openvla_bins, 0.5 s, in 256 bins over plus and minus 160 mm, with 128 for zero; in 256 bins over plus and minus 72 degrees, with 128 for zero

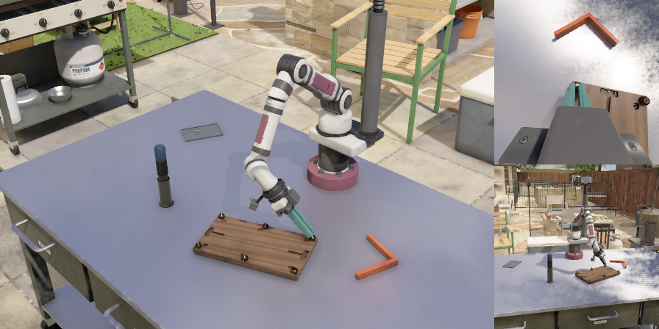R 173 188 1714, 61 74 27, -28 52 -81, 6. Camera 1114, -3 -85 -52

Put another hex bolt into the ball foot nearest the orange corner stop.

128 130 129 128 128 128 0
